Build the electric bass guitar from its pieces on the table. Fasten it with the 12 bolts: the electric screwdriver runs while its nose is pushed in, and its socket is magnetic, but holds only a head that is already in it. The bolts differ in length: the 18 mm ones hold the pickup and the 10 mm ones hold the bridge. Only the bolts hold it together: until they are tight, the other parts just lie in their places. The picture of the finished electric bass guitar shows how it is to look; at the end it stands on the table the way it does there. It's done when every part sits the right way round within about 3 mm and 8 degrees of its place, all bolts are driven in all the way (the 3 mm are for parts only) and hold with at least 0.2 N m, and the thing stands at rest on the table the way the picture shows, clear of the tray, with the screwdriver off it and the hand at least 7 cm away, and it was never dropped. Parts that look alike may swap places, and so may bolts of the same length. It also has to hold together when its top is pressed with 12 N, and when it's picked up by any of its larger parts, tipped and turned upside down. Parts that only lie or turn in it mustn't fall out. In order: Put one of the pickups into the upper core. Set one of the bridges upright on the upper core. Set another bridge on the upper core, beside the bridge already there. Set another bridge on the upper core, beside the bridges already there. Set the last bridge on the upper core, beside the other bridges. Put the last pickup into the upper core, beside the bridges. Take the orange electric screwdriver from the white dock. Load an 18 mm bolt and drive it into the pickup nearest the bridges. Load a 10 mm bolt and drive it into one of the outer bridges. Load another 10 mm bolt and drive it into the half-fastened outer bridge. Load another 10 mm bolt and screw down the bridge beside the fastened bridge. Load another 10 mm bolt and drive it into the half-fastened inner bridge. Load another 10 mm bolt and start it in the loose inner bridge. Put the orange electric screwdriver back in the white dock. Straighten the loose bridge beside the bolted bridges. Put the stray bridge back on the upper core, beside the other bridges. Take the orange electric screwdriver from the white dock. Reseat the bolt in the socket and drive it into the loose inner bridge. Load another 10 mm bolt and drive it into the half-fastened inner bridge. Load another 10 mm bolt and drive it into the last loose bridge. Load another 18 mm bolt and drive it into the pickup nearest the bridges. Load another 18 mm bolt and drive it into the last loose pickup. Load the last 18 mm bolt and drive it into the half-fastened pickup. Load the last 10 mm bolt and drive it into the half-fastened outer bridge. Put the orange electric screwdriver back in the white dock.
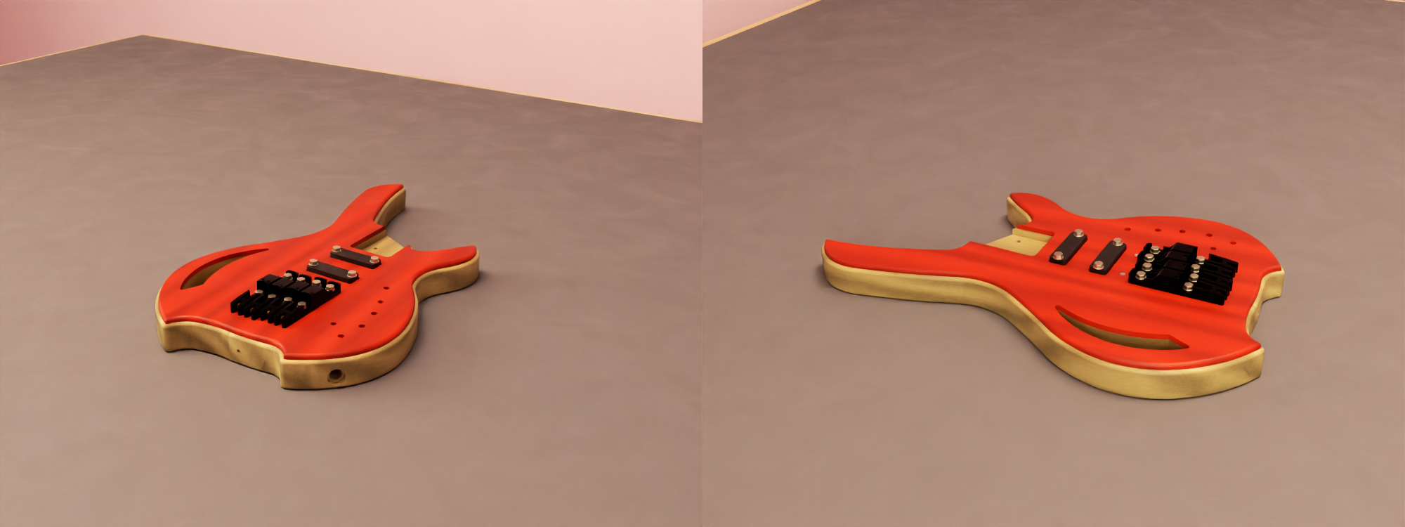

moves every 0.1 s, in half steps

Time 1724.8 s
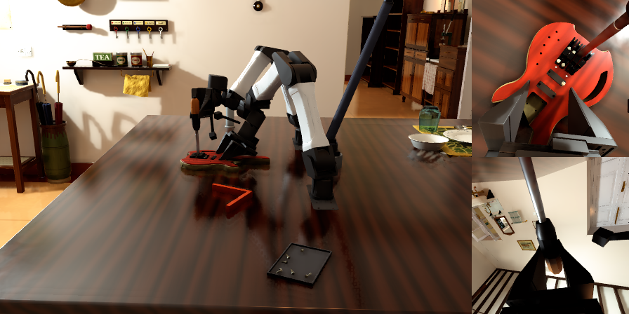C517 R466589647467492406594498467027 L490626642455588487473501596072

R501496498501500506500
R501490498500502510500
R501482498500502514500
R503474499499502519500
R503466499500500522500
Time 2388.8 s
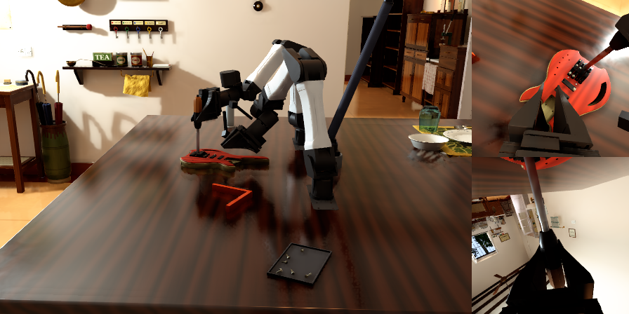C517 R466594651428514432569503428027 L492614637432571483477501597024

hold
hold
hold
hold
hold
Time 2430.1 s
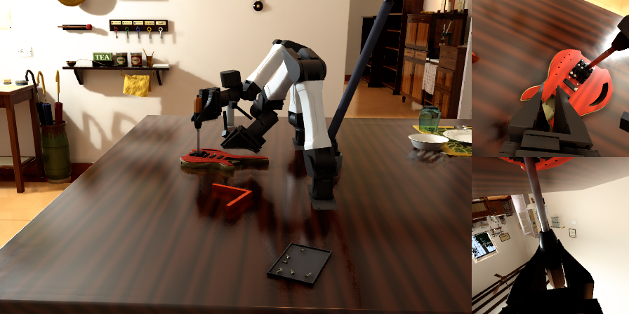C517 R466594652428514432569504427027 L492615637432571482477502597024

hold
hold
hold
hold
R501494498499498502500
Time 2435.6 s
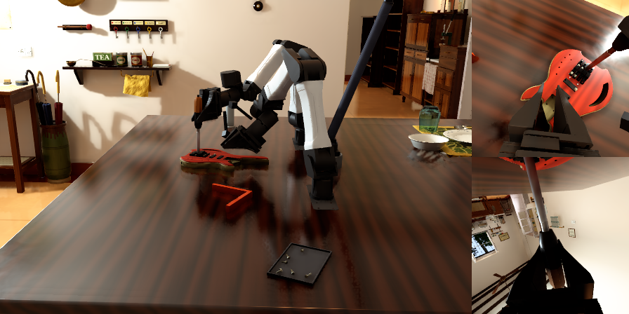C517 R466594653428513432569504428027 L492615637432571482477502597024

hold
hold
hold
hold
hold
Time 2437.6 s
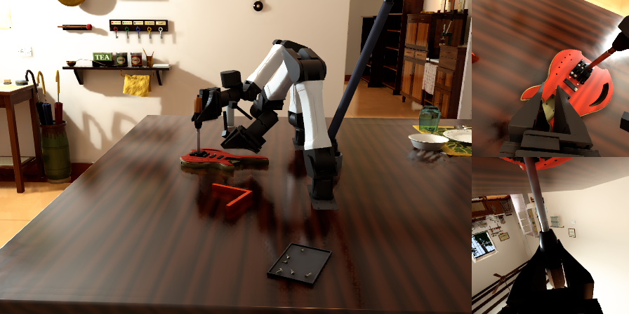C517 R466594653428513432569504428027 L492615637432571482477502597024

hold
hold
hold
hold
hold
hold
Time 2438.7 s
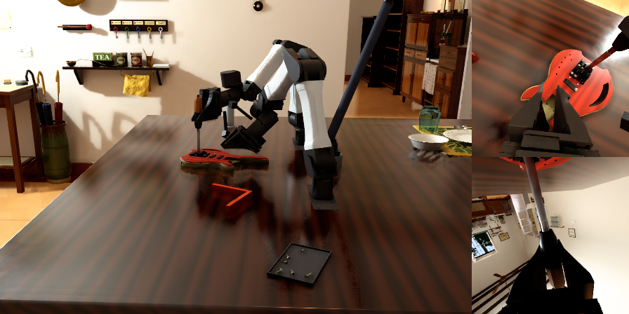C517 R466594653428513432569504428027 L492615637432571482477502597024

hold
hold
hold
hold
hold
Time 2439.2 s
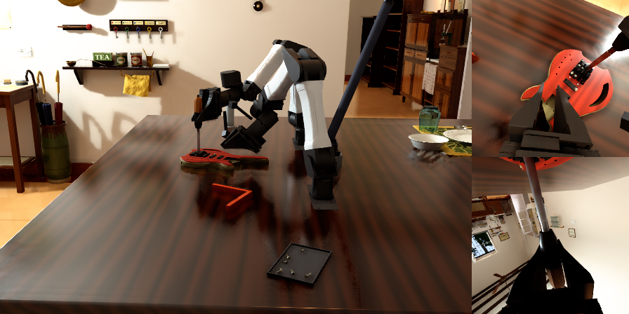C517 R466594653428513432569504428027 L492615637432571482477502597024

hold
hold
hold
hold
hold
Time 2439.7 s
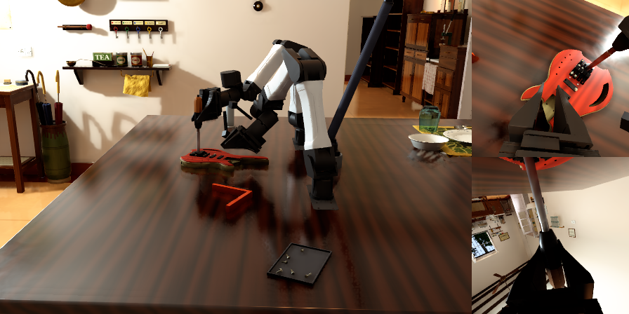C517 R466594653428513432569504428027 L492615637432571482477502597024

hold
hold
hold
hold
hold
hold
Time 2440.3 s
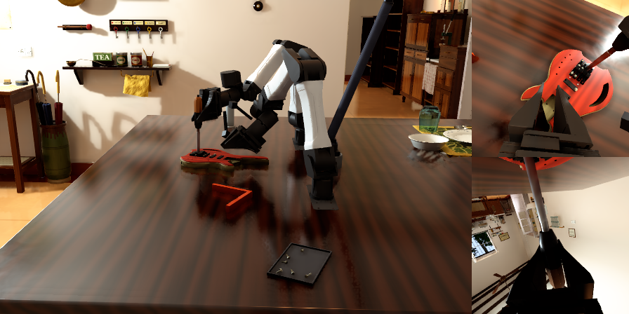C517 R466594653428513432569504428027 L492615637432571482477502597024

hold
hold
hold
hold
hold
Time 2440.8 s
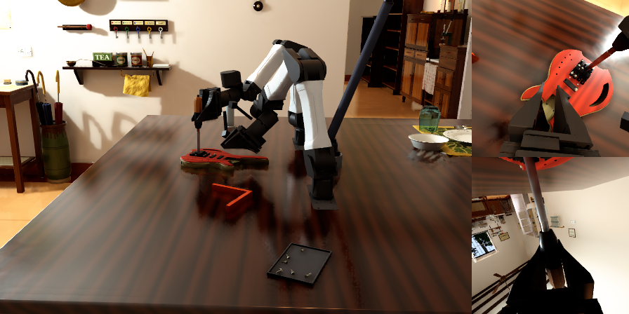C517 R466594653428513432569504428027 L492615637432571482477502597024

hold
hold
hold
hold
hold
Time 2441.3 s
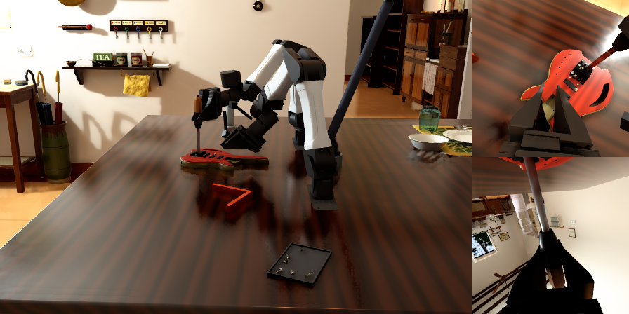C517 R466594653428513432569504428027 L492615637432571482477502597024

hold
hold
hold
hold
hold
hold
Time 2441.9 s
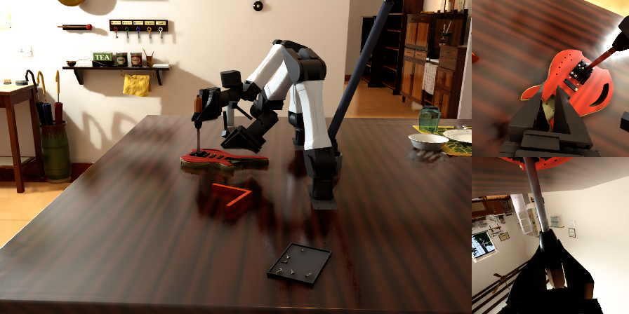C517 R466594653428513432569504428027 L492615637432571482477502597024

hold
hold
hold
hold
hold
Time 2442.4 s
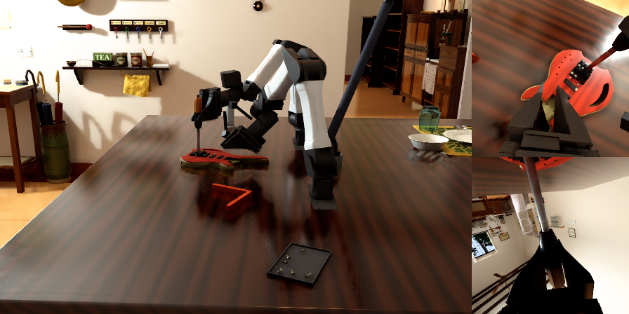C517 R466594653428513432569504428027 L492615637432571482477502597024

hold
hold
hold
hold
hold
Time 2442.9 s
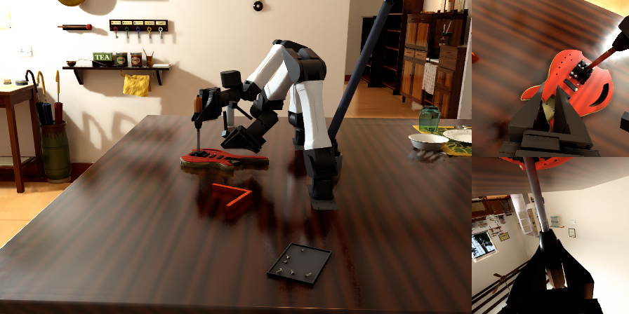C517 R466594653428513432569504428027 L492615637432571482477502597024

hold
hold
hold
hold
hold
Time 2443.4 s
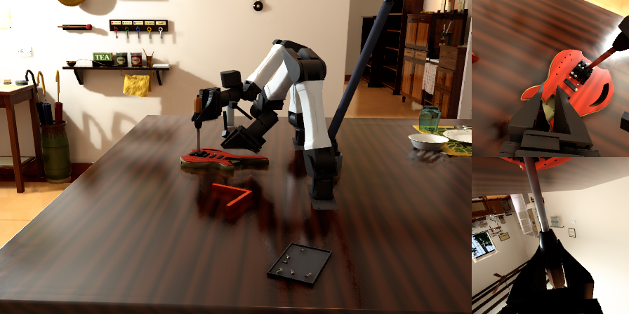C517 R466594653428513432569504428027 L492615637432571482477502597024

hold
hold
hold
hold
hold
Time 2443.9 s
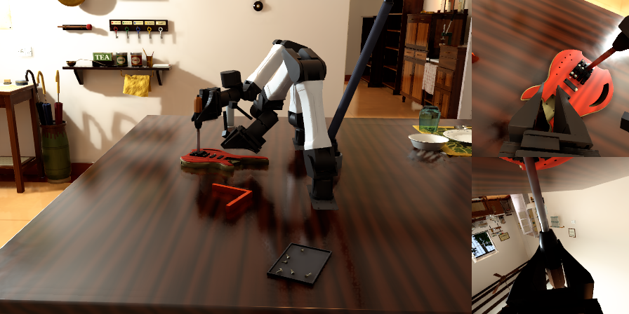C517 R466594653428513432569504428027 L492615637432571482477502597024

hold
hold
hold
hold
hold
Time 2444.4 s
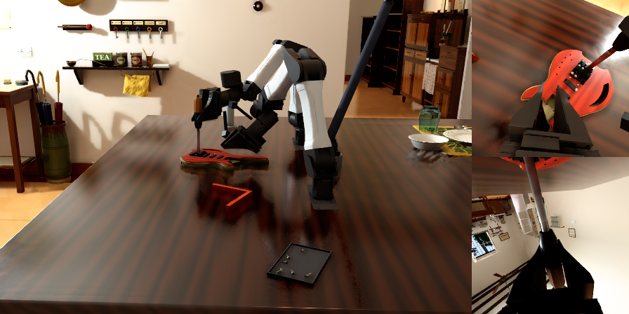C517 R466594653428513432569504428027 L492615637432571482477502597024

hold
hold
hold
hold
hold
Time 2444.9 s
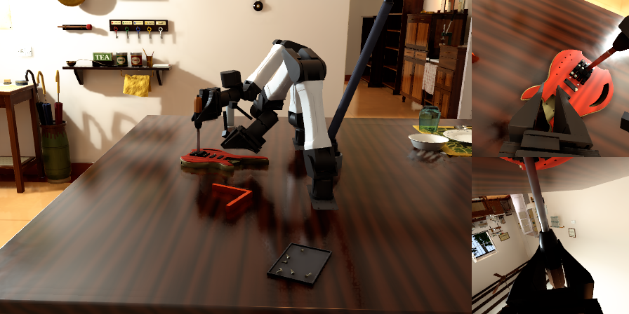C517 R466594653428513432569504428027 L492615637432571482477502597024

hold
hold
hold
hold
hold
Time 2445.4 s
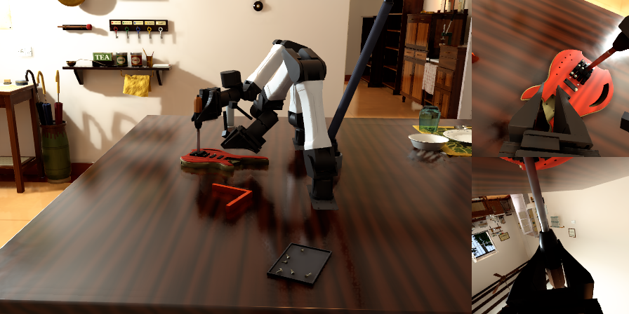C517 R466594653428513432569504428027 L492615637432571482477502597024

hold
hold
hold
hold
hold
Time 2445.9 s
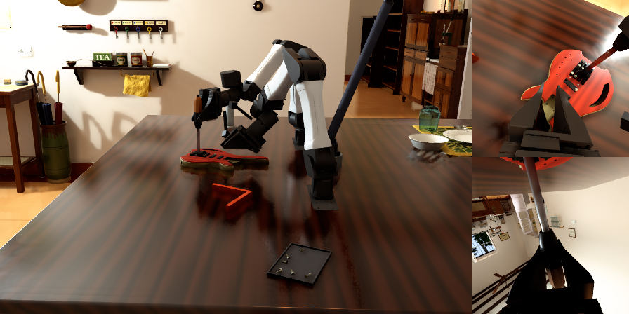C517 R466594653428513432569504428027 L492615637432571482477502597024

hold
hold
hold
hold
hold
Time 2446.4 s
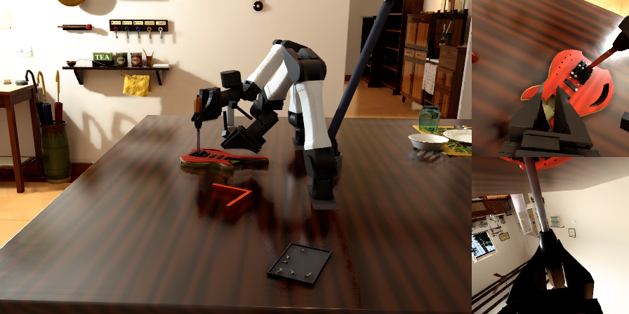C517 R466594653428513432569504428027 L492615637432571482477502597024

hold
hold
hold
hold
hold
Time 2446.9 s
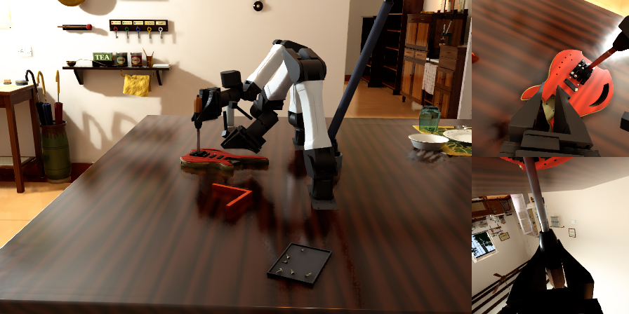C517 R466594653428513432569504428027 L492615637432571482477502597024

hold
hold
hold
hold
hold
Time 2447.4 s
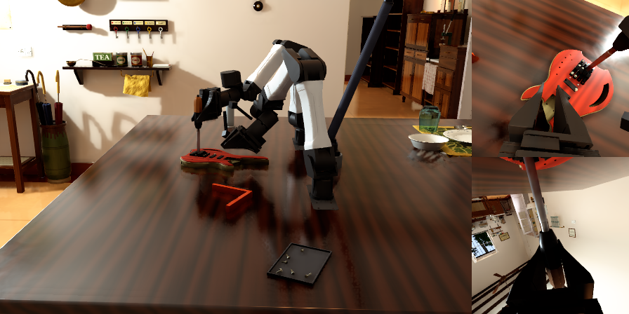C517 R466594653428513432569504428027 L492615637432571482477502597024

hold
hold
hold
hold
hold
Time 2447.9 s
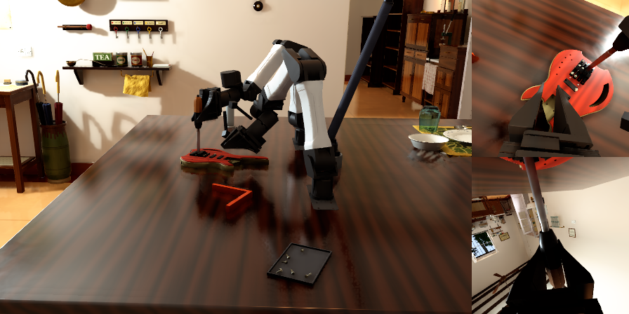C517 R466594653428513432569504428027 L492615637432571482477502597024

hold
hold
hold
hold
hold
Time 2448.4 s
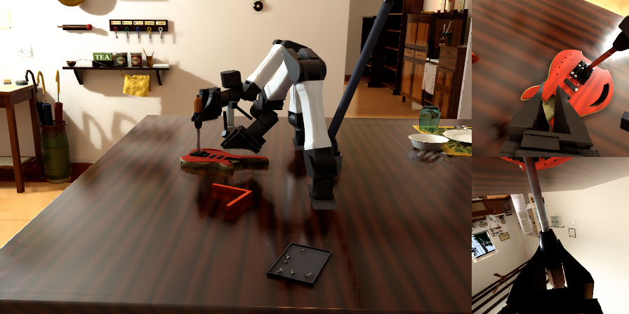C517 R466594653428513432569504428027 L492615637432571482477502597024

hold
hold
hold
hold
hold
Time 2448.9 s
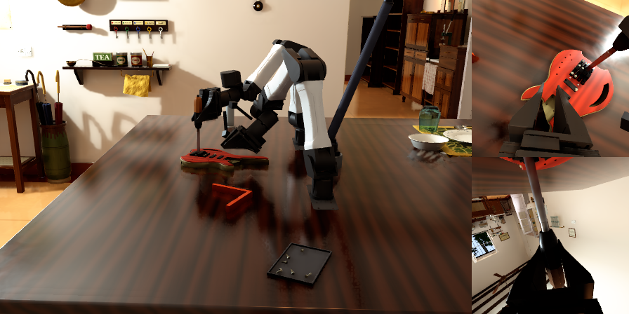C517 R466594653428513432569504428027 L492615637432571482477502597024

hold
hold
hold
hold
hold
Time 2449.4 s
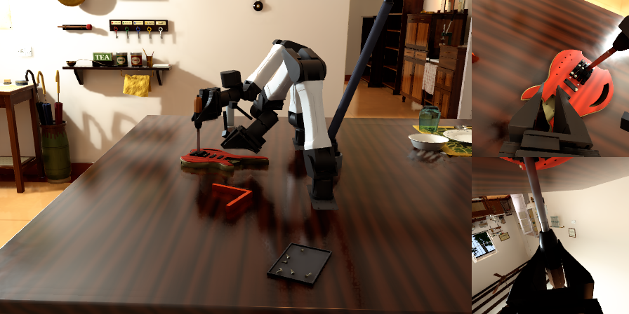C517 R466594653428513432569504428027 L492615637432571482477502597024

hold
hold
hold
hold
hold
